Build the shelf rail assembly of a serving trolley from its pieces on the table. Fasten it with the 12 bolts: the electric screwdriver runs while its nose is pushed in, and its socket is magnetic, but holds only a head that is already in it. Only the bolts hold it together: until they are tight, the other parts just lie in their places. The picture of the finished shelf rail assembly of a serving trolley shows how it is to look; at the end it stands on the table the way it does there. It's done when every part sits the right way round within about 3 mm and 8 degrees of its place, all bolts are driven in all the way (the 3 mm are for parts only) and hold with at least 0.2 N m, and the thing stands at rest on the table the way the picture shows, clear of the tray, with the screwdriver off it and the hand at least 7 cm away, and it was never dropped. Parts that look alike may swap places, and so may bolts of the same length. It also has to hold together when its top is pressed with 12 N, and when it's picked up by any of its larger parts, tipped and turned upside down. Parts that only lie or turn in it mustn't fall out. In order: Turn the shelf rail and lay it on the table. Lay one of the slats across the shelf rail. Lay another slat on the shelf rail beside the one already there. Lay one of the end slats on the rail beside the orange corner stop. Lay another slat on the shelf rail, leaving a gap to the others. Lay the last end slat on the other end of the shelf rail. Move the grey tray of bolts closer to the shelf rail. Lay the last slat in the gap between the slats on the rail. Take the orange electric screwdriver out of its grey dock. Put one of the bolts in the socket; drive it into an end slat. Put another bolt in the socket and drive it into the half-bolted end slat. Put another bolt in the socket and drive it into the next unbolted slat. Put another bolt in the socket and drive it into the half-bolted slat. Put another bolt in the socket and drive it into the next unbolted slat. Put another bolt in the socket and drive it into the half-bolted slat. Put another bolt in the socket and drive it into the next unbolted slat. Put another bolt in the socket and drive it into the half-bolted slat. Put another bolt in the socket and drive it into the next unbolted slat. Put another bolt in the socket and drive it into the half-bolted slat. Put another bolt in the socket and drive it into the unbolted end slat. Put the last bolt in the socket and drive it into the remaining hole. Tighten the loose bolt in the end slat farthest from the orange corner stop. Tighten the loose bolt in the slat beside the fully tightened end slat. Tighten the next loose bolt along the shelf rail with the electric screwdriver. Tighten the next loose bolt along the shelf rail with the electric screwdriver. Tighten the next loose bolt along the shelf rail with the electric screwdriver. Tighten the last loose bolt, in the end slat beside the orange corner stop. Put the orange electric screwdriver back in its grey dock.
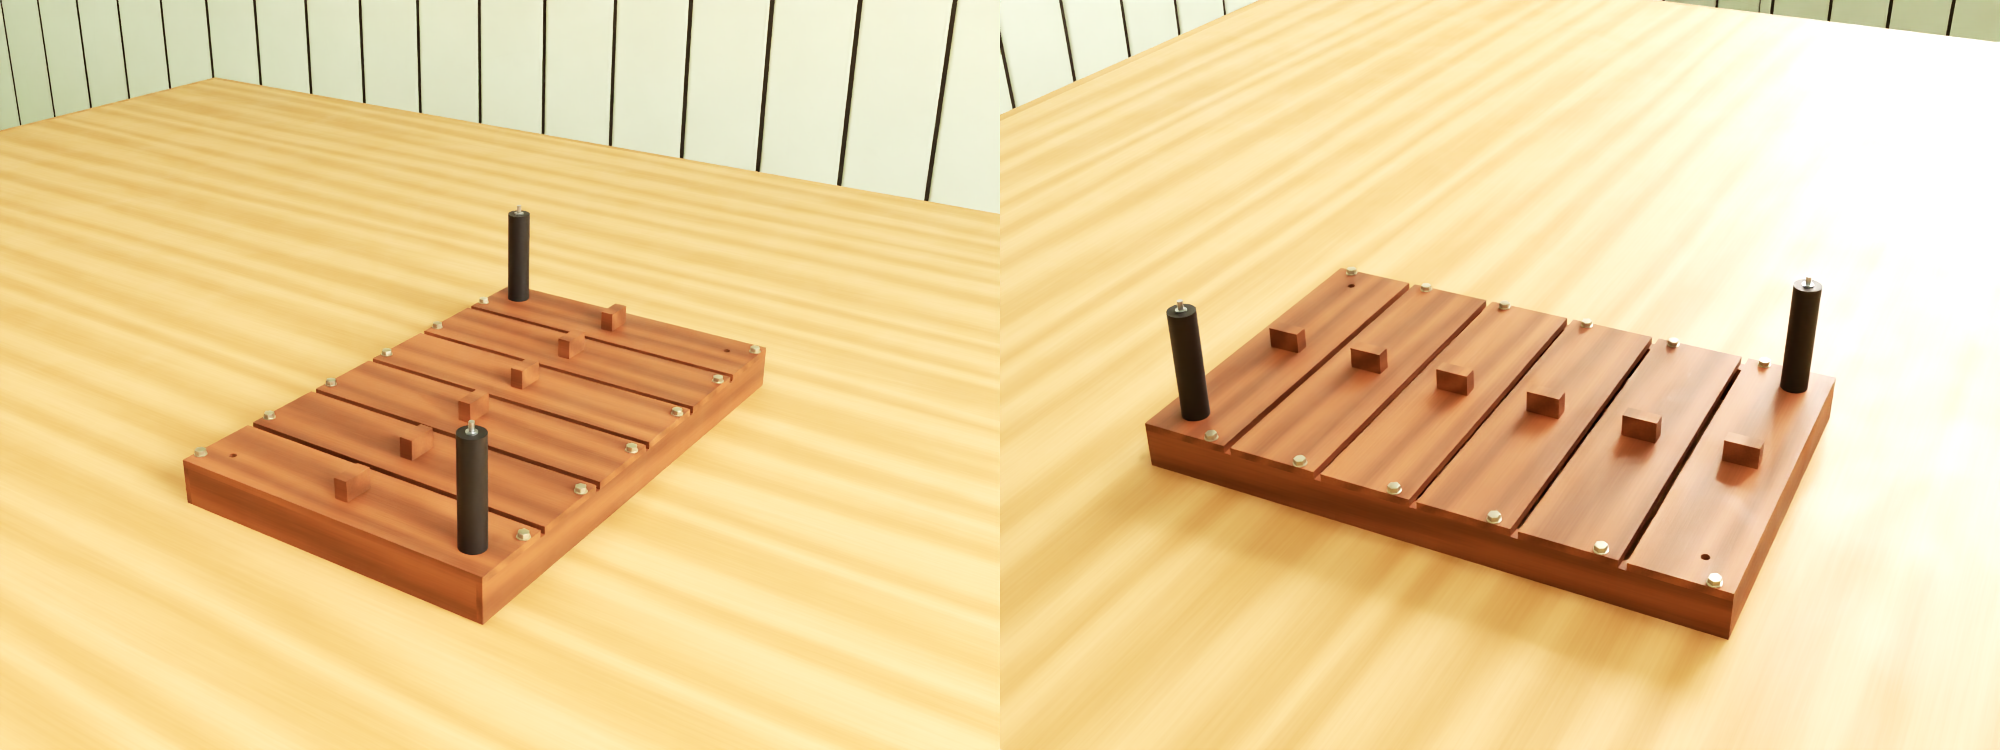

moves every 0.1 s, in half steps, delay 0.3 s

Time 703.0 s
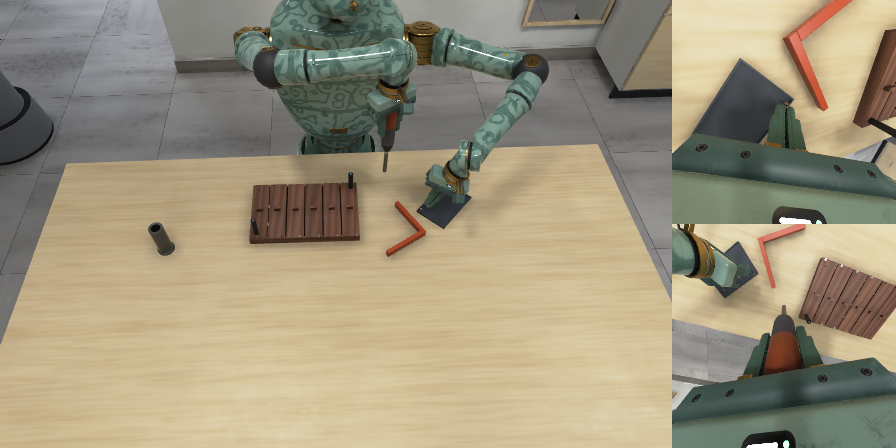C555 R532727480500600498414498449034e461686493 L560787471459591502412460527001e626714523

L466476516463544550500
L468478515461538549500
L469478514457534548500
L471478514456532547500
L470476516451530547500
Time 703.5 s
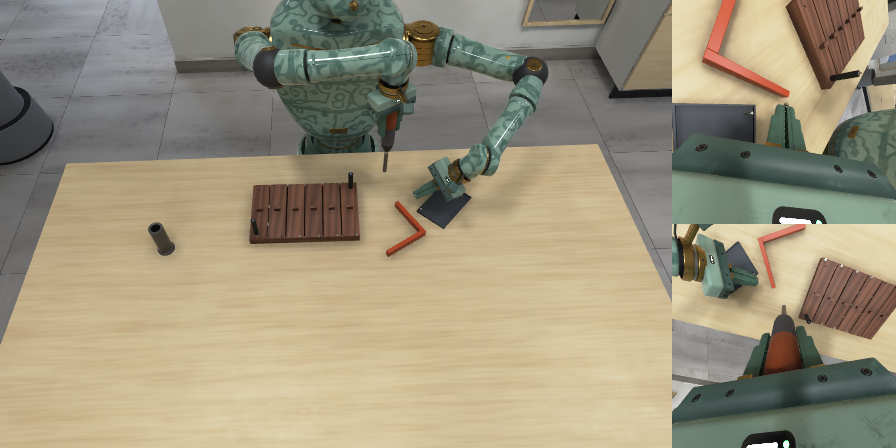C555 R532726480500600498414498449034e461686493 L552781476425566505456445571001e630722530

L470476516450524549500
L470476516451518547500
L468478515455514543500
L465480512460510536500e491526490
L458482509471506525500
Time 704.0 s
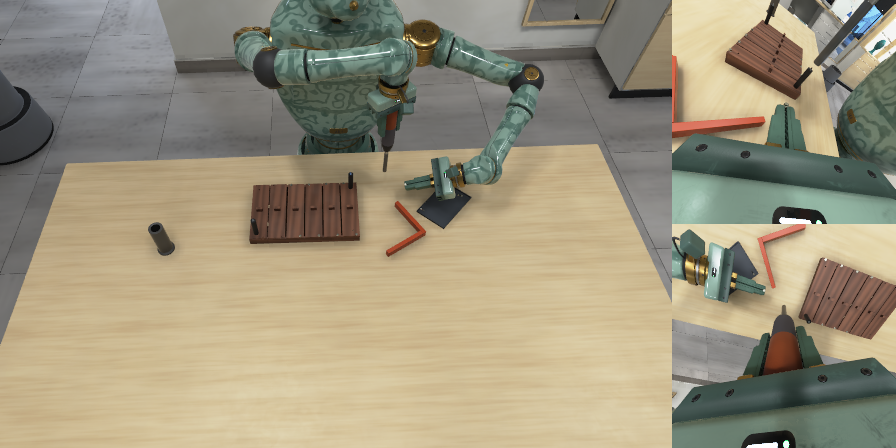C555 R532726480500600498414498449034e461686493 L545776480405531506497472596001e630730534

L451484509483504515500
L456490508493502508500
L463496507
L475498503
L482498502
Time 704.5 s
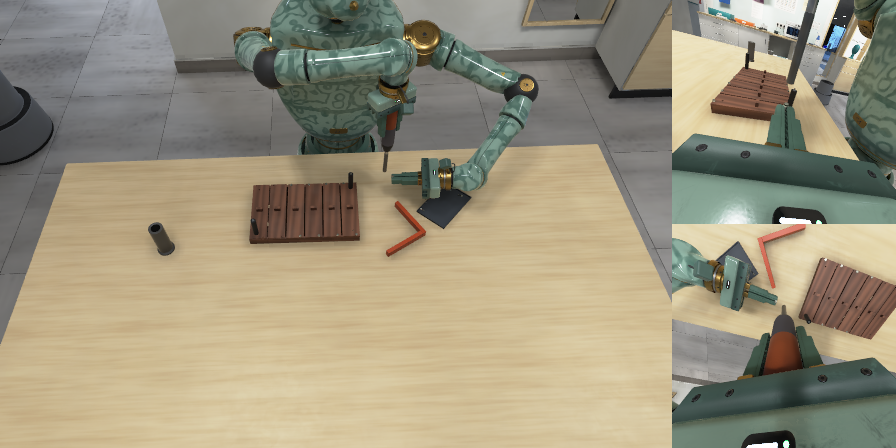C555 R532726480500600498414498449034e461686493 L535772483401509507507499600001e628737532

hold
L496498500
hold
L499500502
hold
